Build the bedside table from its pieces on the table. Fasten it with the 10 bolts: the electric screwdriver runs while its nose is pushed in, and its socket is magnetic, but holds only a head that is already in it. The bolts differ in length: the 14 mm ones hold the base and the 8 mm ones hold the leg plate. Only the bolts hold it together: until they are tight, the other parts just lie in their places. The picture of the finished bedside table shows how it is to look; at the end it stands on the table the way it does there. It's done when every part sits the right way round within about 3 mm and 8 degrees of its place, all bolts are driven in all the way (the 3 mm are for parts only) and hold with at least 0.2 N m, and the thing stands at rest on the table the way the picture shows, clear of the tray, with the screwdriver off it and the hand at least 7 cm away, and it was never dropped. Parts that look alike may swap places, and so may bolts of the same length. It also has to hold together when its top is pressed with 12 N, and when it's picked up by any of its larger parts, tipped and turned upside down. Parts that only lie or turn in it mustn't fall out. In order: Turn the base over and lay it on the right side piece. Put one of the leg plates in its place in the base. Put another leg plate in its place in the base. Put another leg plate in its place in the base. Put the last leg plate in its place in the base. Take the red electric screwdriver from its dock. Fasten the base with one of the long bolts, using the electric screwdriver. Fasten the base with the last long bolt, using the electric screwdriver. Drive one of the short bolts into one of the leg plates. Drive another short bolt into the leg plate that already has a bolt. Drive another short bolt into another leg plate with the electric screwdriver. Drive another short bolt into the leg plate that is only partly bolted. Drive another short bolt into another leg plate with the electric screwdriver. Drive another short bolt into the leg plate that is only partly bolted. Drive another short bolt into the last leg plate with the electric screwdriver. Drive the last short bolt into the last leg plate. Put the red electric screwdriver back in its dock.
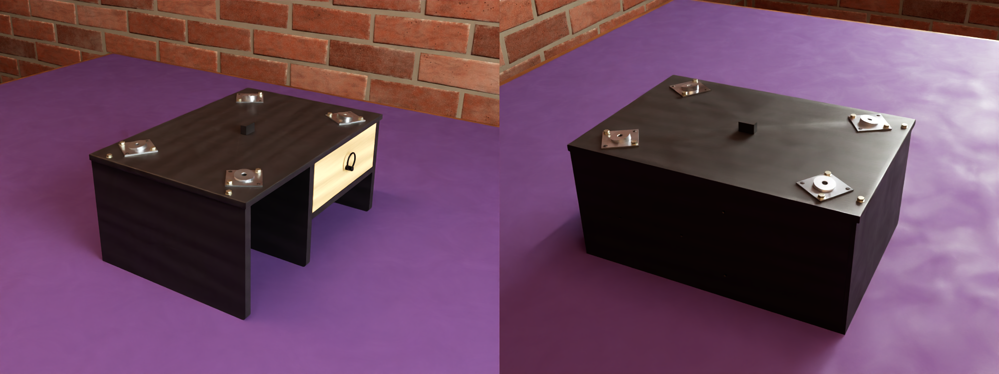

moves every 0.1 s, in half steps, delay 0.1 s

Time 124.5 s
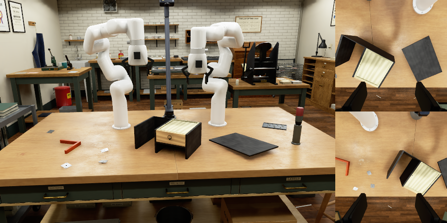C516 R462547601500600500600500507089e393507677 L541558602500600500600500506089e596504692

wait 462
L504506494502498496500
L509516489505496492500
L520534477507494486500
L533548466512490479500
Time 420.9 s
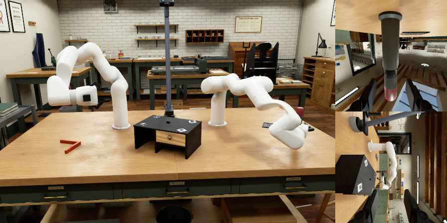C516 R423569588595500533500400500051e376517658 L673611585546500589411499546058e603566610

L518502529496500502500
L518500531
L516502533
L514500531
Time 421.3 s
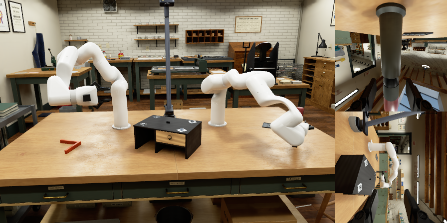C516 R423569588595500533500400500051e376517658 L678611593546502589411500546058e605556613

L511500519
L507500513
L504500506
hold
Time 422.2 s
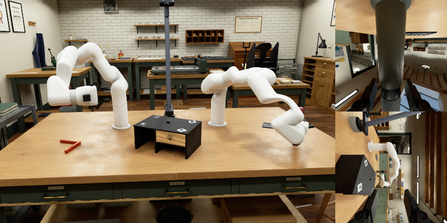C516 R423569588595500533500400500051e376517658 L679611596546503589411500546051e605553614

L500500500500500500460
L500500500500500500463
hold
hold
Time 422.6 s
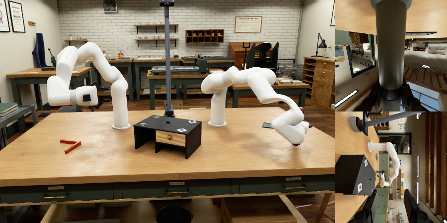C516 R423569588595500533500400500051e376517658 L679611596546503589411500546035e606553614

hold
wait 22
L500494500
L500486500
L500466500
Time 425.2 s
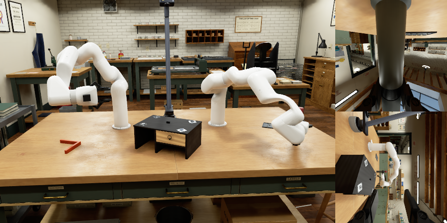C516 R423569588595500533500400500051e376517658 L679611596546503589411499546035e605553614

L500448500
L502438500498500500500
L500436500
L500434500e499466516
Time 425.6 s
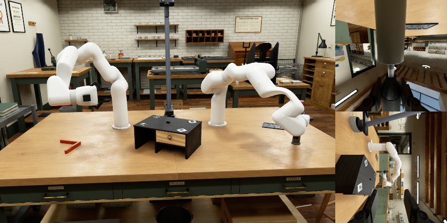C516 R423569588595500533500400500051e376517658 L679600596546503589411499546035e604547616

R500500500500500500508 L500436500
R508498499494500500500 L500434502
R518494495484498503500 L496436500500498500500
R535490493469496508500 L482440503500494500500
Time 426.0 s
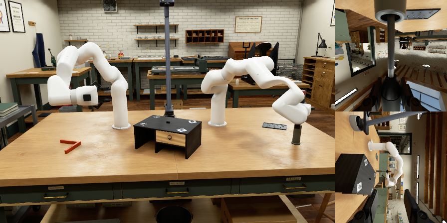C516 R424568588594501533500400503054e376517658 L679586596546504589411499546035e603540620

R549486490455496509500 L463450509500488498500
R565482489445494510500 L439466511502480498500
R575480488439490513500e595450515 L419478516502472500500
R579478492439486513500 L406484519502468500500
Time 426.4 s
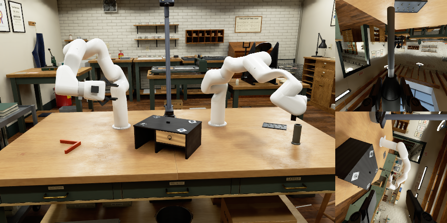C516 R438564585591524533507411545059e391508661 L666576599533503594406500533035e600536621

R579482496441484512500e568474531 L402486523500468500500
R580486500441480514500 L398490522500466500500
R578482506443478514500 L399492515500466502500
R581476512443474514500 L398494502502468502500
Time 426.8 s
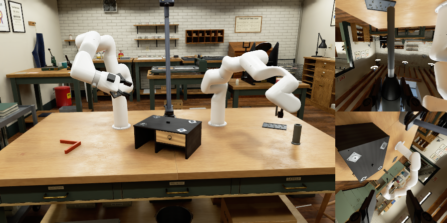C516 R453561585584544531506435576059e399505667 L648574603513504599401500513035e598535621

R579476520443472516500e463514539 L399490488502470500500
R576478530445468516500 L400492474500472500500
R577478540449466516500 L406494469500472500500
R578478550450464518500 L404496469502474500500
